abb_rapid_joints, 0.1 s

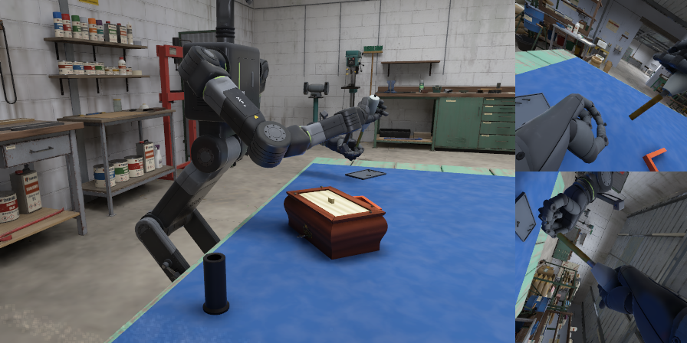R joints 50 18 -62 91 -58 13 38, 523 144 267, 80 60 -10, -55 78 29, 0, tips 18 66 115, 21 78 126, 4 42 122, -12 59 120, -28 66 108. L joints -15 17 7 119 49 -39 43, 426 207 109, 43 -79 -43, -88 -47 0, 0, tips 18 -41 106, 19 -53 107, 6 -45 63, -10 -43 56, -22 -42 51. Torso joints 312. Base. Camera 586 -1255 401, -34 91 -24, 94 35 -1
T_ROB_R: MoveAbsJ [50.5,18.1,-62.4,90.9,-57.9,13.4,37.8], vmax, fine, tool0;
T_ROB_R: g_MoveTo 0.0;
T_ROB_R: Set_thumb [17.8,66.4,115.4];
T_ROB_R: Set_index [20.5,78.3,125.6];
T_ROB_R: Set_middle [4.4,42.1,121.7];
T_ROB_R: Set_ring [-12.5,59.4,120.1];
T_ROB_R: Set_little [-28.3,65.6,108.3];
T_ROB_L: MoveAbsJ [-14.8,17.5,7.1,119.4,48.9,-38.7,43.0], vmax, fine, tool0;
T_ROB_L: g_MoveTo 0.0;
T_ROB_L: Set_thumb [18.3,-41.1,105.7];
T_ROB_L: Set_index [19.4,-53.4,107.3];
T_ROB_L: Set_middle [6.4,-45.4,62.6];
T_ROB_L: Set_ring [-10.4,-42.6,55.7];
T_ROB_L: Set_little [-22.5,-41.6,50.8];
Set_torso [311.8];
Set_base [0.0,0.0,0.0];

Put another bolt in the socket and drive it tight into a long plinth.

T_ROB_R: MoveAbsJ [50.9,17.2,-63.0,89.9,-58.0,13.0,37.9], vmax, fine, tool0;
T_ROB_R: Set_thumb [19.0,84.5,103.3];
T_ROB_R: Set_index [20.6,74.0,125.6];
T_ROB_R: Set_middle [5.5,34.5,117.5];
T_ROB_R: Set_ring [-12.3,59.8,119.9];
T_ROB_R: Set_little [-28.1,65.4,108.3];
T_ROB_L: MoveAbsJ [-16.5,12.1,6.3,120.1,48.3,-33.7,43.1], vmax, fine, tool0;
T_ROB_L: Set_thumb [20.1,-56.7,94.9];
T_ROB_L: Set_index [22.3,-37.8,95.9];
T_ROB_L: Set_middle [6.4,-45.5,62.5];
T_ROB_L: Set_ring [-10.5,-42.8,55.5];
T_ROB_L: Set_little [-22.1,-41.6,50.8];
